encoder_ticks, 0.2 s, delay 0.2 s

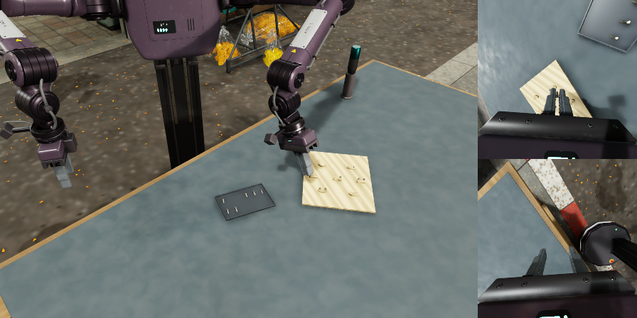R joints 113 54 -122 94 -75 12 37, 504 -331 156, 0 0 -100, -100 0 0, 44. L joints 101 44 -125 101 -62 -24 -100, 541 291 73, 35 27 -90, -82 -37 -43, 6. Torso joints 701. Base. Camera 1271 -79 772, -75 18 -64, 24 97 -1
3331,2665,658,3114,1190,2186,2474,44,3194,2551,624,3193,1341,1777,913,6,701,0,0,2048

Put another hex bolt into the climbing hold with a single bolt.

3336,2666,659,3115,1184,2189,2473,44,3217,2559,607,3101,1275,1913,586,0,696,0,0,2048
